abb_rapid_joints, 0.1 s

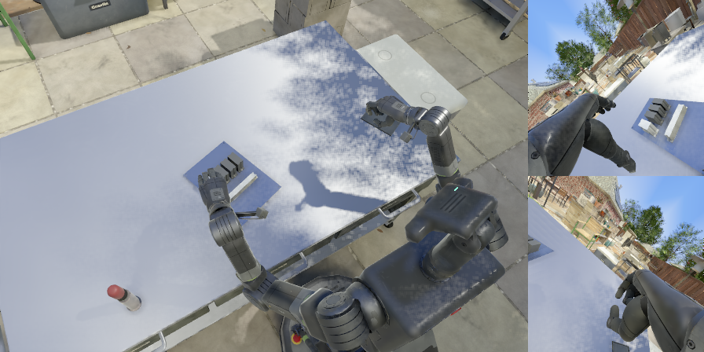R joints 33 36 4 122 45 -83 7, 518 -292 256, 41 11 -91, 88 23 42, 5, tips 17 32 106, 18 62 108, 6 44 74, -10 41 66, -21 39 60. L joints 37 13 18 122 31 -100 -16, 513 301 254, 40 -5 -91, -88 25 -40, 96, tips 15 12 123, 21 -105 125, 4 -106 125, -12 -106 122, -28 -102 104. Torso joints 256. Base. Camera 25 473 1244, 41 -28 -87, -50 -86 4
T_ROB_R: MoveAbsJ [32.6,36.0,4.3,121.6,44.7,-82.8,6.6], vmax, fine, tool0;
T_ROB_R: g_MoveTo 5.4;
T_ROB_R: Set_thumb [17.4,32.3,106.5];
T_ROB_R: Set_index [17.8,61.9,108.0];
T_ROB_R: Set_middle [6.5,43.7,73.8];
T_ROB_R: Set_ring [-9.8,40.6,65.7];
T_ROB_R: Set_little [-21.5,38.8,59.8];
T_ROB_L: MoveAbsJ [37.5,13.4,18.0,122.1,30.8,-100.0,-15.7], vmax, fine, tool0;
T_ROB_L: g_MoveTo 96.0;
T_ROB_L: Set_thumb [15.2,12.2,122.9];
T_ROB_L: Set_index [21.2,-104.7,124.6];
T_ROB_L: Set_middle [4.2,-106.1,124.9];
T_ROB_L: Set_ring [-12.3,-106.3,121.9];
T_ROB_L: Set_little [-27.8,-101.6,103.7];
Set_torso [256.5];
Set_base [0.0,0.0,0.0];

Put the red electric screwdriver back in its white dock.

T_ROB_R: MoveAbsJ [32.6,36.0,4.3,121.6,44.8,-82.8,6.6], vmax, fine, tool0;
T_ROB_R: g_MoveTo 5.0;
T_ROB_R: Set_thumb [17.3,32.3,106.5];
T_ROB_R: Set_index [17.5,61.7,107.8];
T_ROB_R: Set_middle [6.5,43.8,73.8];
T_ROB_R: Set_ring [-9.9,41.0,65.5];
T_ROB_R: Set_little [-20.9,39.6,59.3];
T_ROB_L: MoveAbsJ [37.6,13.7,17.1,121.5,33.0,-98.4,-12.5], vmax, fine, tool0;
T_ROB_L: g_MoveTo 95.8;
T_ROB_L: Set_thumb [15.2,12.3,123.6];
T_ROB_L: Set_index [21.3,-105.4,124.1];
T_ROB_L: Set_middle [4.3,-105.7,125.2];
T_ROB_L: Set_ring [-12.3,-106.5,121.8];
T_ROB_L: Set_little [-28.5,-104.2,102.0];
